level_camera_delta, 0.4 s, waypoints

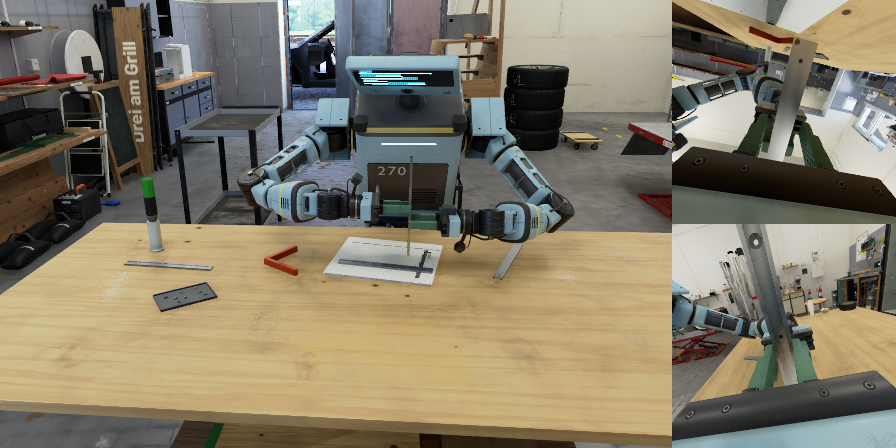R 181 474 1387, 99 1 -10, -10 0 -99, 24. L 200 514 1384, -100 0 10, -10 0 -100, 44. Base. Camera 681, -1 35 94, 100 2 0

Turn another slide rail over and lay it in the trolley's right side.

R500499500500500500486 L508500499500500500501 B500500500
